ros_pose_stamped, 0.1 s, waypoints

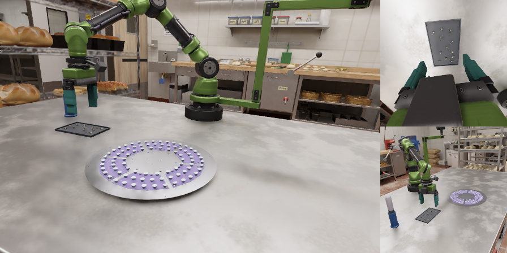R 404 -278 85, 0 0 -100, -98 -18 0, 92. Camera 933 319 263, -88 -36 -30, -39 92 5
pose: {position: {x: 0.4039, y: -0.2784, z: 0.0847}, orientation: {x: -0.768, y: 0.640, z: 0.001, w: 0.002}}
gripper: {position: 0.0920}

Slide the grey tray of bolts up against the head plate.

pose: {position: {x: 0.4029, y: -0.2916, z: 0.0692}, orientation: {x: -0.742, y: 0.671, z: -0.001, w: 0.000}}
